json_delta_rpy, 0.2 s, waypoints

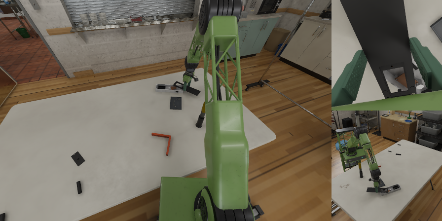R 921 42 59, 3 2 -100, -84 54 -2, 69. Base. Head 2 48. Camera 19 197 747, 67 2 -74, 3 -100 0

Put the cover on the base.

{"arm": {"position": {"x": -9.9, "y": 48.3, "z": 0.4}, "rotation": {"roll": -0.5, "pitch": 0.6, "yaw": 9.2}, "grip": 0.57}}
